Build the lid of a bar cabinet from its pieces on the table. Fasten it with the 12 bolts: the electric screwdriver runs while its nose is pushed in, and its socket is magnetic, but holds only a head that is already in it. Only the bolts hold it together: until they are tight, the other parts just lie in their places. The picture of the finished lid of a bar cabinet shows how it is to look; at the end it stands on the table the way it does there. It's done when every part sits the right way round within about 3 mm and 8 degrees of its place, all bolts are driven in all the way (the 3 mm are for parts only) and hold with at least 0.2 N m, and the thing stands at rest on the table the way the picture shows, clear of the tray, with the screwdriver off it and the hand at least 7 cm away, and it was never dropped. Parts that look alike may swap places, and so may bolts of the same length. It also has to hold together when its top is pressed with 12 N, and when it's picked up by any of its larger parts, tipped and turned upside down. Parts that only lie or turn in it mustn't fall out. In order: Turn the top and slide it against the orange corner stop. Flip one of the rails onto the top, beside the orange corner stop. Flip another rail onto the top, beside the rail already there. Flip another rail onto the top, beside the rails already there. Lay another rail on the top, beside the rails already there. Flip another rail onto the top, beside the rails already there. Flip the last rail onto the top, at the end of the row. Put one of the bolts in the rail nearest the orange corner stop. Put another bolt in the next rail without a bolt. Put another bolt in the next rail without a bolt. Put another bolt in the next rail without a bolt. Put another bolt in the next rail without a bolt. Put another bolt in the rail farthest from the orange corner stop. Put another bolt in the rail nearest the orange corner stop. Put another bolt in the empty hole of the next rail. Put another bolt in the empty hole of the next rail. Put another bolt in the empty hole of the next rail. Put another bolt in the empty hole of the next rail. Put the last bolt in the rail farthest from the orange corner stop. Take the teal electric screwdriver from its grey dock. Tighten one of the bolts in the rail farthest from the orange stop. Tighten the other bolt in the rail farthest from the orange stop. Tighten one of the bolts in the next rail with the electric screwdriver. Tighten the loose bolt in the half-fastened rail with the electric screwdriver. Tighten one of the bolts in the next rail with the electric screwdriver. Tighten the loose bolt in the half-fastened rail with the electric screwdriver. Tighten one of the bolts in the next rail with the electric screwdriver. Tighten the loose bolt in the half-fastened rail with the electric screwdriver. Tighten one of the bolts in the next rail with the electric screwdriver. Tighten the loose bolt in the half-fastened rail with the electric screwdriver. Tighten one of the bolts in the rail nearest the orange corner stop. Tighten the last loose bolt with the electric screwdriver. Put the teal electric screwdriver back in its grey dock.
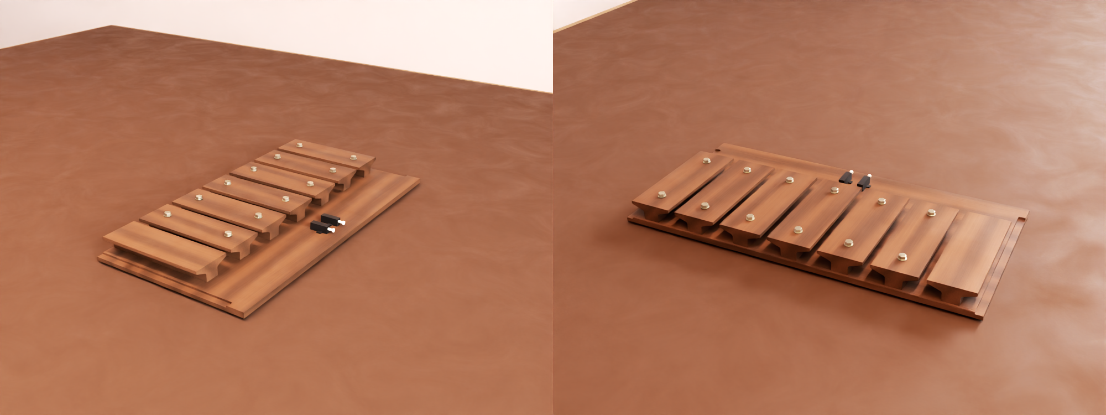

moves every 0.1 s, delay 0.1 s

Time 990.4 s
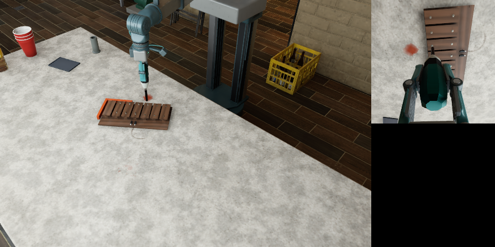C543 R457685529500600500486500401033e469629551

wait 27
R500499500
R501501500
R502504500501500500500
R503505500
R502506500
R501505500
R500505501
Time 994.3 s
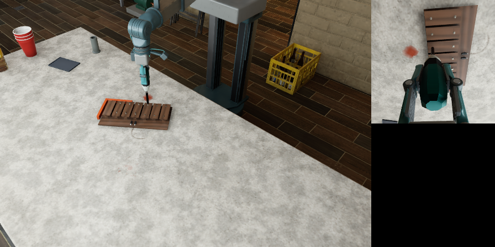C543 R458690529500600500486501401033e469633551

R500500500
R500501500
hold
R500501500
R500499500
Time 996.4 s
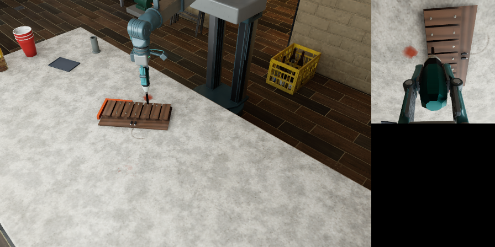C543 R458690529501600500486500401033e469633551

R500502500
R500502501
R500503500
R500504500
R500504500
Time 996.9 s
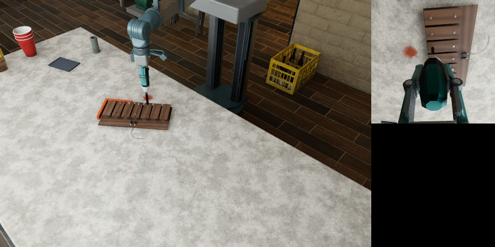C543 R457691529501600499486500401033e469634551

hold
hold
R500503500
hold
hold
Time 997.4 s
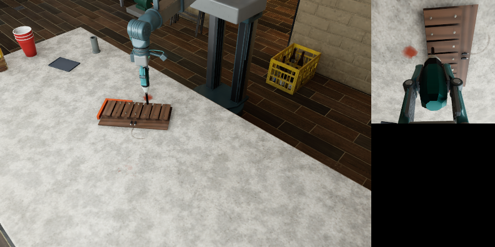C543 R457691529501600499486500401033e469634551

hold
hold
hold
hold
hold
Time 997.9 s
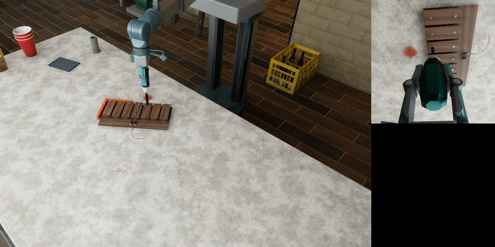C543 R457691529501600499486500401033e469634551

hold
hold
hold
hold
hold
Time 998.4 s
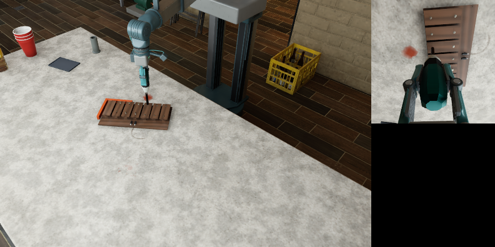C543 R457691529501600499486500401033e469634551

R501503500500500501500
hold
R502503501
R501504501
hold
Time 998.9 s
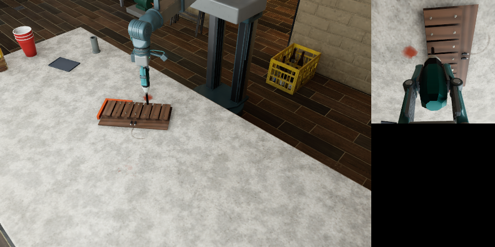C543 R458691529500600499486499401033e469634551

hold
R500504500
hold
R500504500
R500505500
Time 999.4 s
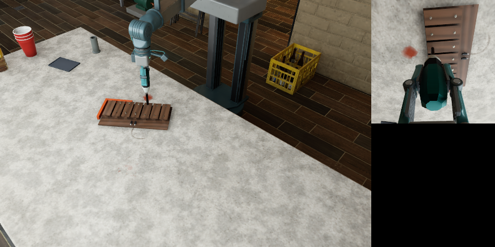C543 R458691529500600499486499401033e470635552

hold
R500505500
hold
R500505500
R500505500
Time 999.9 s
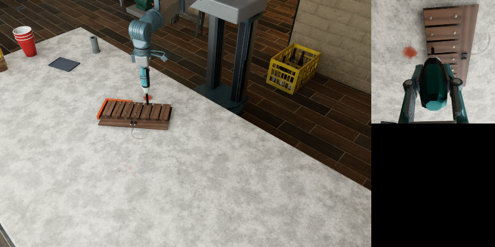C543 R458692529500600499486499401033e470635552

R500506500
hold
R500506500
hold
R500506500
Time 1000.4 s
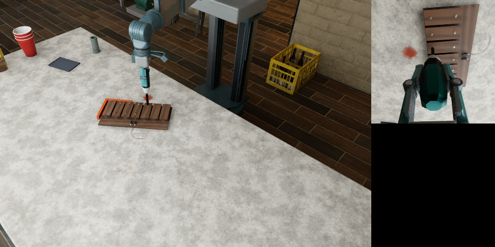C543 R458692529500600499486499401033e470635551

hold
R500507500
hold
R500507500
hold
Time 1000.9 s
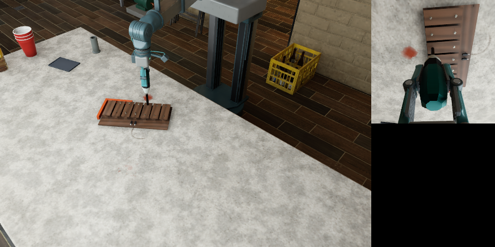C543 R458692529500600499486499401033e470636551

R500508500
hold
R500508500
R500509500
hold
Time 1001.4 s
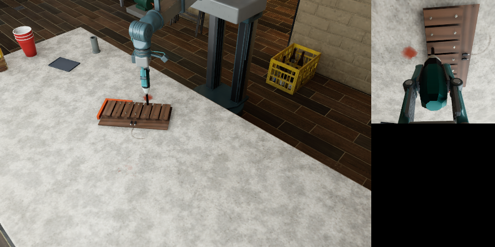C543 R458693530500600499486499401033e470636552

R500510500
hold
hold
R500510500
hold
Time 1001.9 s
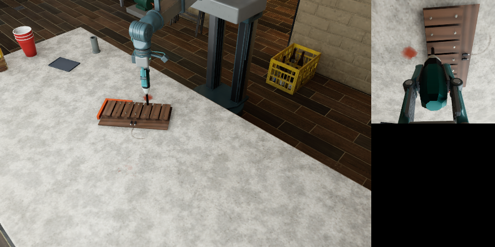C543 R458693530500600499486499401033e470636552

hold
hold
hold
hold
hold
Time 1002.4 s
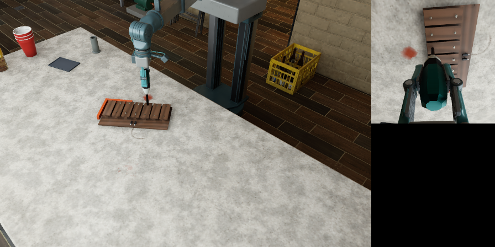C543 R458693530500600499486499401033e470636552

hold
hold
hold
hold
hold
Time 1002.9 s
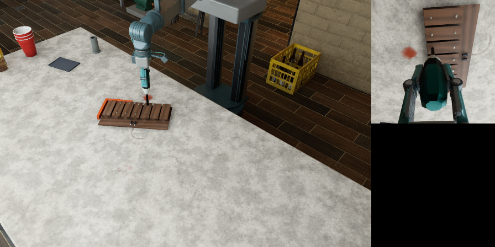C543 R458693530500600499487499401033e470636552

hold
hold
hold
hold
hold
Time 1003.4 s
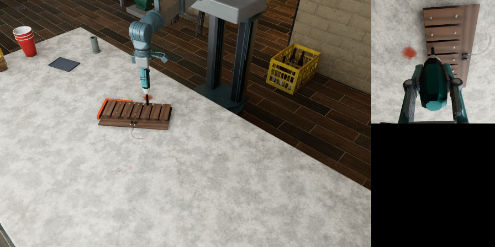C543 R458693530499600499486499401033e470636552

hold
hold
hold
hold
hold
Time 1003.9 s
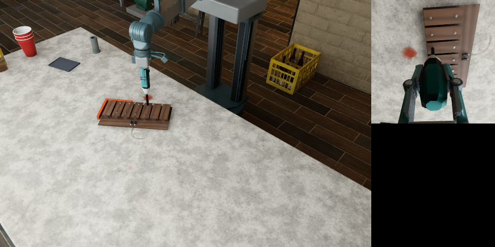C543 R458693530499600499486499401033e470636552

hold
hold
R500504500
R499497499501500498500
R493495499501500494500
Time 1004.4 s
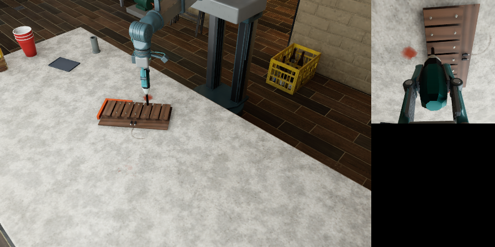C543 R458693530499600499486499401033e470636552

R485496498502500488500
R478500498502500483500
R474501498503500480500
R473503498502500480500
R474504497502500480500
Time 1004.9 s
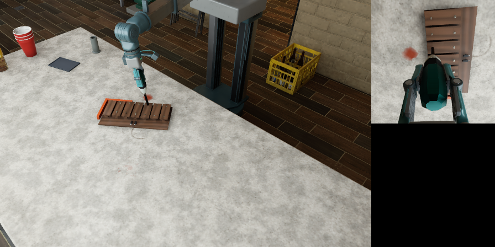C543 R452692529517598502486504401033e455636549

R475506497502500480500
R475507496502500480500
R480505497502500485500
R489503499501500491500
R496499500
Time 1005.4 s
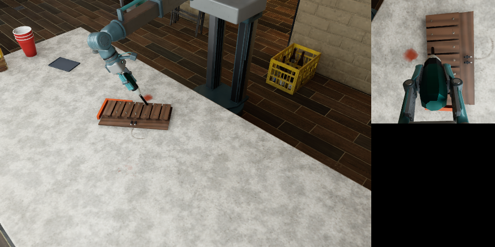C543 R441695527545589505489511401033e431643544

R499496501
R499495500
hold
hold
R500499500500500499500
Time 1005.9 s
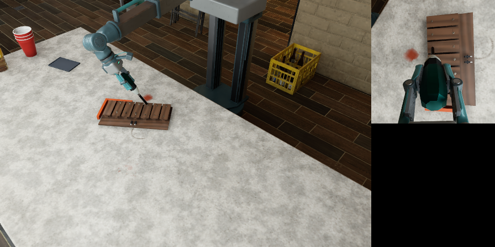C543 R440694527548588505489512401033e428643544

hold
hold
hold
hold
hold
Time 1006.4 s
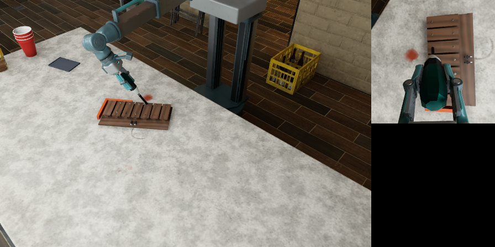C543 R440694527548587505489512401033e428643544

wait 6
R501497500500500501500
R502491501499500504500
R504484502499500508500
R506479503498500514500
R508479504498500518500
R509481504497500522500
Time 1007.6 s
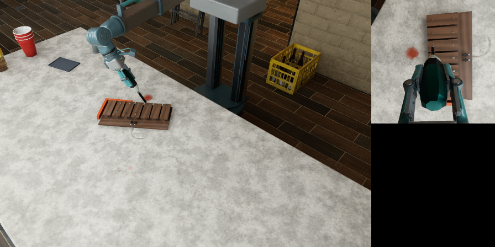C543 R441690528539592504488509401033e433638545

R511485505497500522500
R511489505497500522500
R510492505498500520500
R508498504498500516500
R505501503499500511500
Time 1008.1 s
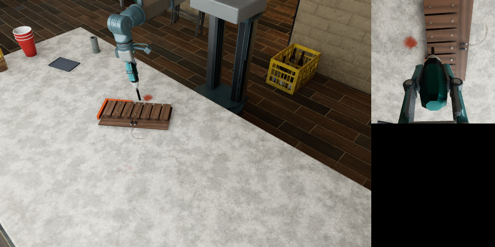C543 R446685530509600500486502401033e453629550

hold
hold
R500500500500500501500
hold
hold
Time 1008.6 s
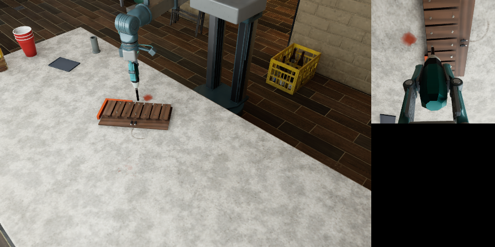C543 R447686530501600500486500401033e459629552

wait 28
R502501501
R503503501501500501500
R503504501
R502505501
R501505500
